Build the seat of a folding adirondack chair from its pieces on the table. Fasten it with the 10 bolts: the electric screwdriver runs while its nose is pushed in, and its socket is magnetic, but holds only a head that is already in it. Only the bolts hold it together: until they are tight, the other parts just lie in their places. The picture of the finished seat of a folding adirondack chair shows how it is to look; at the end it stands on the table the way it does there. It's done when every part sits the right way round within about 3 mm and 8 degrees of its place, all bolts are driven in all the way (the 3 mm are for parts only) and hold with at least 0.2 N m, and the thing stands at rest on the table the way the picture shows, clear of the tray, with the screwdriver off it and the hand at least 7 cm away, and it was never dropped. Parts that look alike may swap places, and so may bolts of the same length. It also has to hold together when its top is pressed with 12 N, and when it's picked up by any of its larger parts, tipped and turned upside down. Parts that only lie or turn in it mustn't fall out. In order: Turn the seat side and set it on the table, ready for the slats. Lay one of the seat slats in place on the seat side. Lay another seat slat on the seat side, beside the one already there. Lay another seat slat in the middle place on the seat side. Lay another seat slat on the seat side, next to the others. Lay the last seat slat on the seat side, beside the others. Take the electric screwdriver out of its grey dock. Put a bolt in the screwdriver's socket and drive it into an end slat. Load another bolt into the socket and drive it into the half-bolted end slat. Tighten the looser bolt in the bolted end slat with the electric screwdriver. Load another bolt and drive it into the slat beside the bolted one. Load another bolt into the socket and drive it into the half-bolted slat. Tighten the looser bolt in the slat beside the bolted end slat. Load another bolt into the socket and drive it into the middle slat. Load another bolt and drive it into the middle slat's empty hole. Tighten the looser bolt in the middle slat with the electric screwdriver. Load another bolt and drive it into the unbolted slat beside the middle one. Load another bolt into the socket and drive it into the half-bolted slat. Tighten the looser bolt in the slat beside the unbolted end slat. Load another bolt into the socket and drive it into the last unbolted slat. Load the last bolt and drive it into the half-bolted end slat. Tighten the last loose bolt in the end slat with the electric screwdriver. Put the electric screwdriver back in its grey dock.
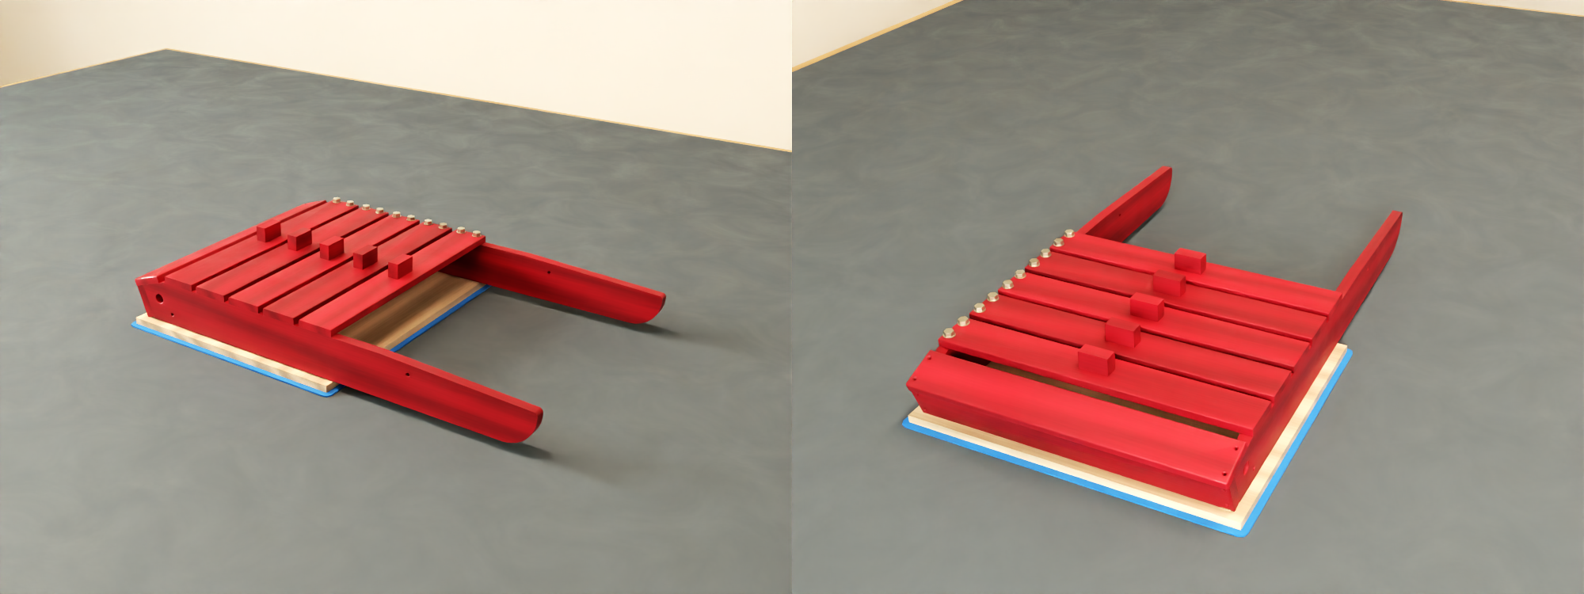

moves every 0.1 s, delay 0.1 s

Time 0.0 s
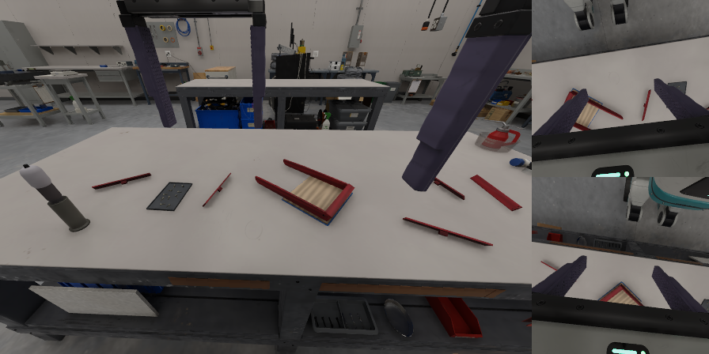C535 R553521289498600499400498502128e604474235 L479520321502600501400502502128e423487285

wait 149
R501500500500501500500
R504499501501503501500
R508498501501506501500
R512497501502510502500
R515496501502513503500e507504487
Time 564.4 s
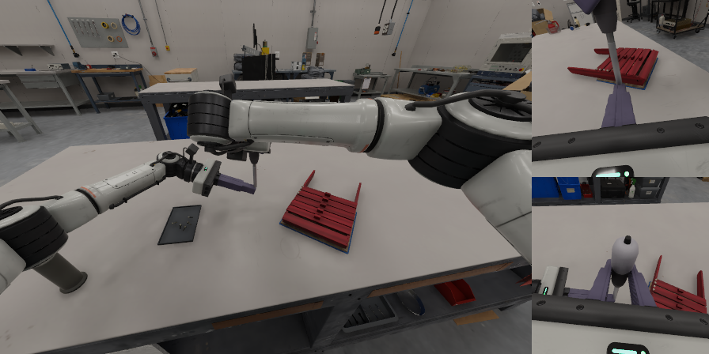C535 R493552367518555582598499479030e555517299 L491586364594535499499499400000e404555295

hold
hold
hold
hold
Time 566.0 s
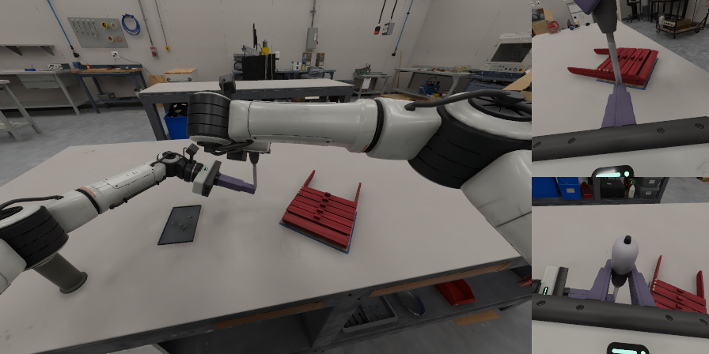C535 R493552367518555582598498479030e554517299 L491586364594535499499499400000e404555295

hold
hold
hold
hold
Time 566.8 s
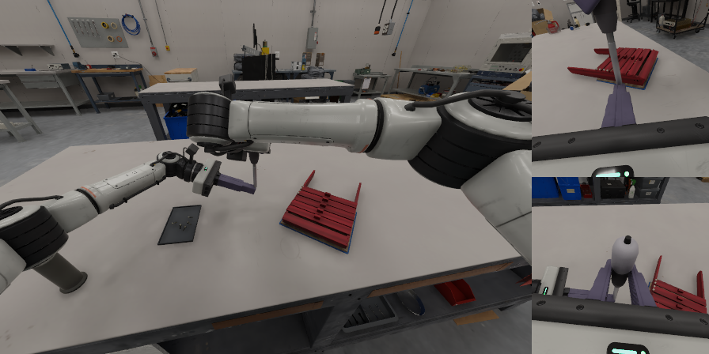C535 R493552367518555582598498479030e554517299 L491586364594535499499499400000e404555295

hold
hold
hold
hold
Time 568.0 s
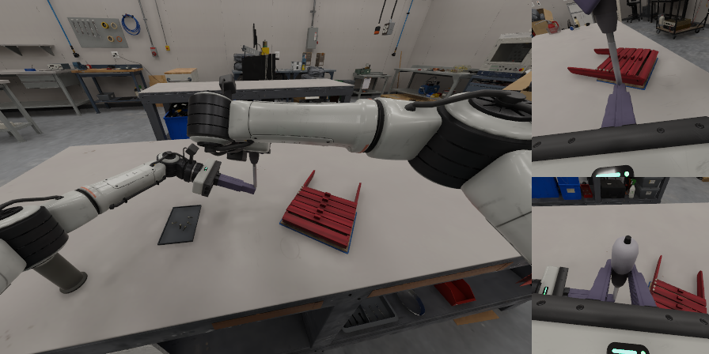C535 R493552367518555582598498479030e554517299 L491586364594535499499499400000e404555295

hold
hold
hold
hold
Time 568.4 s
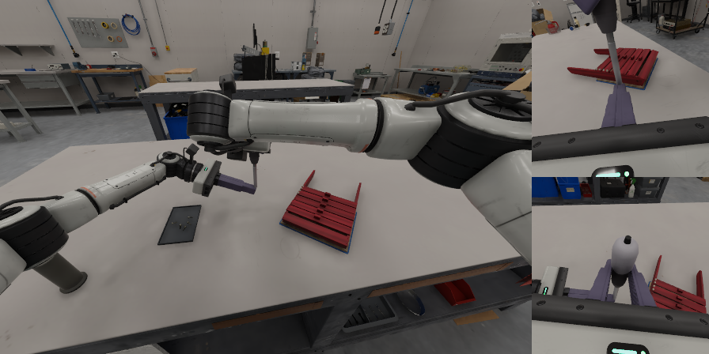C535 R493552367519555582598498479030e554517299 L491586364594535499499499400000e404555295

hold
hold
hold
hold
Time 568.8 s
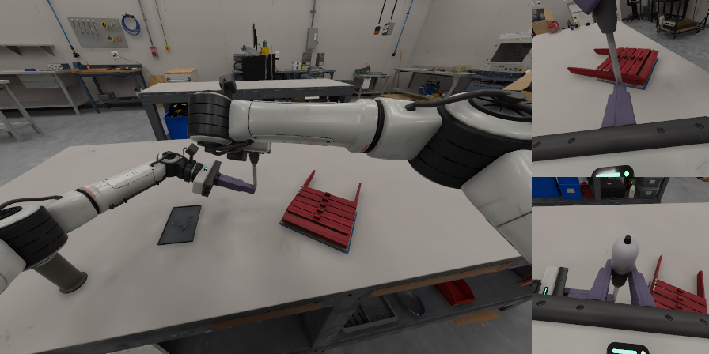C535 R493552367518555582598499479030e554517299 L491586364594535499499499400000e404555295

hold
hold
hold
hold
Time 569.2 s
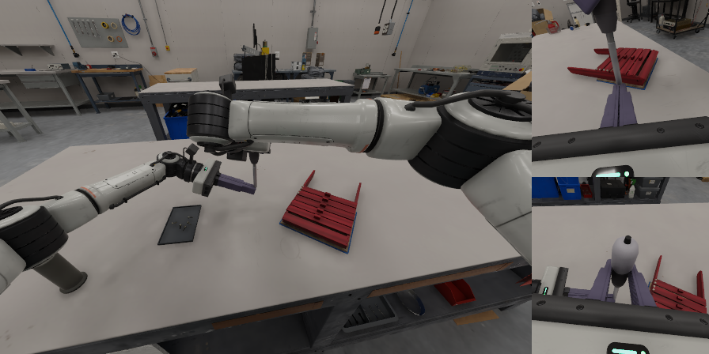C535 R493552367518555582598498479030e554517299 L491586364594535499499499400000e404555295

hold
hold
hold
hold
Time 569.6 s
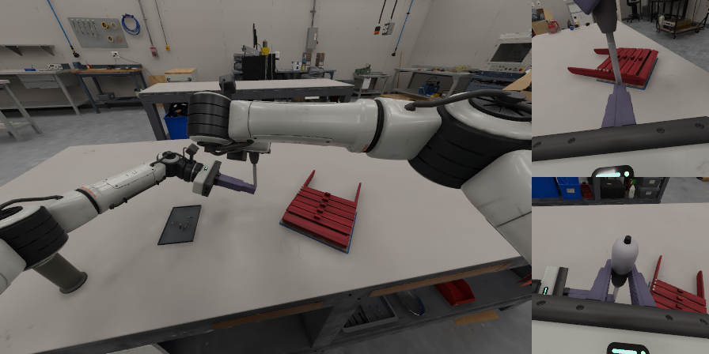C535 R493552367518555582598498479030e554517299 L491586364594535499499499400000e404555295

hold
hold
hold
hold
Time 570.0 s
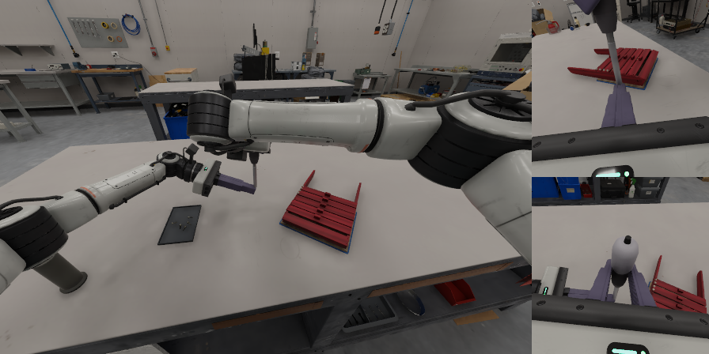C535 R493552367518555582598499479030e554517299 L491586364594534499499499400000e404555295

hold
hold
hold
hold
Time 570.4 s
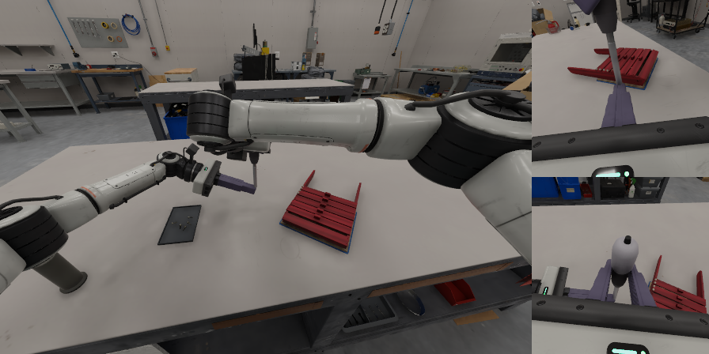C535 R493552367518555582598498479030e554517299 L491586364594535499499499400000e404555295

hold
hold
hold
hold
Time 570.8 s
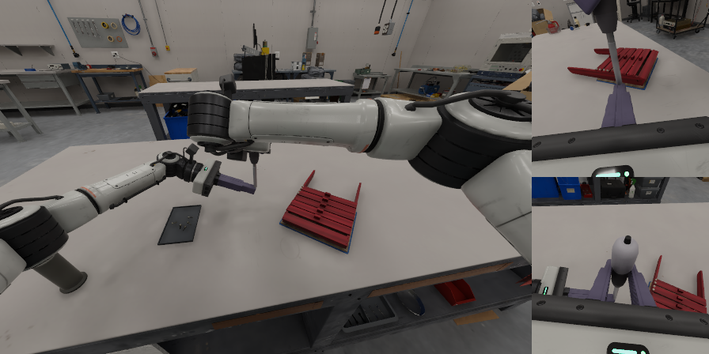C535 R493552367518555582598499479030e554517299 L491586364594535499499499400000e404555295

hold
hold
hold
hold
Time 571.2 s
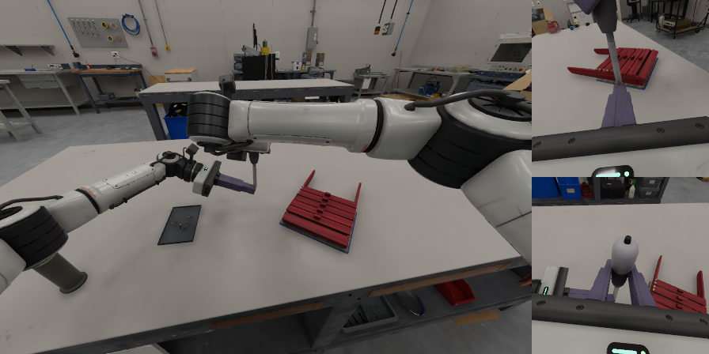C535 R493552367518555582598499479030e554517299 L491586364594535499499499400000e404555295

hold
hold
hold
hold
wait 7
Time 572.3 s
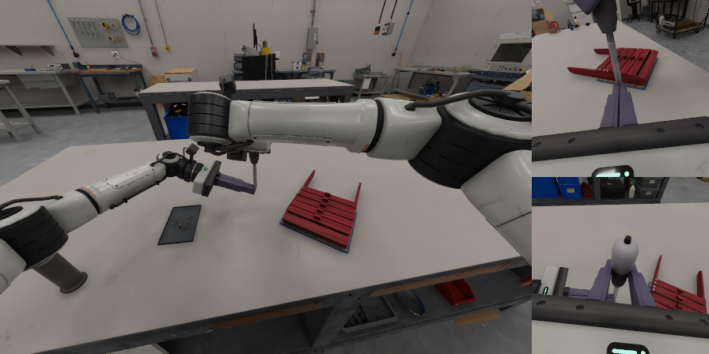C535 R493552367518555582598498479030e554517299 L491586364594535499499499400000e404555295

hold
hold
hold
hold
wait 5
